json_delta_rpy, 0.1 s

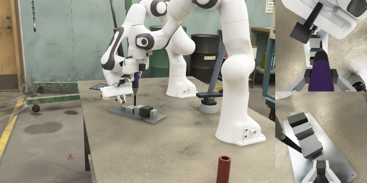R 486 -95 819, -18 80 -57, 98 20 -2, 0. L 419 -64 961, 1 0 -100, -75 -66 0, 37. Camera 793 1524 1346, -23 -93 -27, -97 23 1

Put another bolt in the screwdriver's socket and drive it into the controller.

{"left": {"position": {"x": 0.2, "y": -0.4, "z": -1.2}, "grip": 0.00}}
